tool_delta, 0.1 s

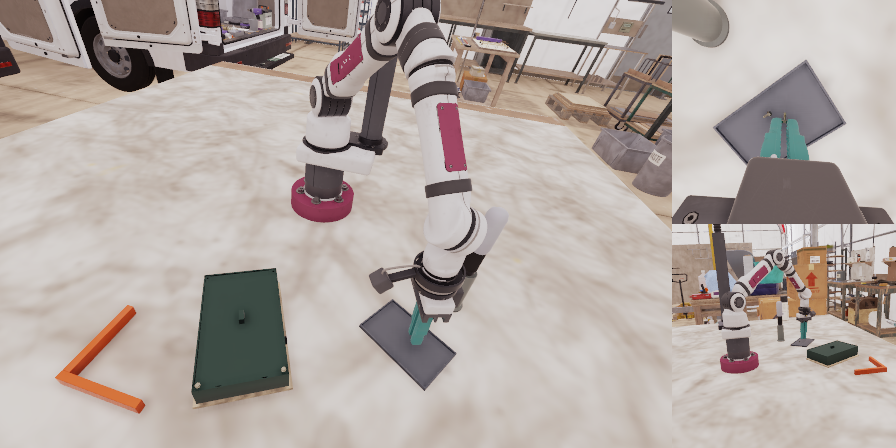R 185 464 299, 8 100 3, 3 3 -100, 6. Camera 1258, 6 62 78, 99 -10 0

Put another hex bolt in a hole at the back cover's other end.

R476492487506502526494
